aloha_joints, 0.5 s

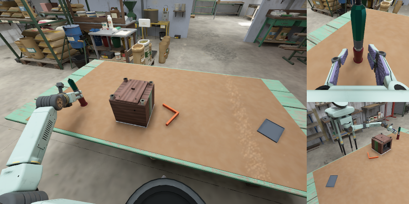R joints -104 77 78 82 110 40 -6, 664 638 127, 75 42 -50, 49 -87 0, 56. Torso joints 618. Base. Head 14 43. Camera 236 20 593, 71 17 -68, 24 -97 0
[-1.824, 1.340, 1.365, 1.424, 1.924, 0.693, -0.105, 0.47, 0.618, 0.000, 0.000, 0.000, 0.242, 0.751]

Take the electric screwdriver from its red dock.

[-1.696, 1.359, 1.334, 1.233, 1.806, 0.675, 0.051, 0.38, 0.618, 0.000, 0.000, 0.000, 0.239, 0.751]
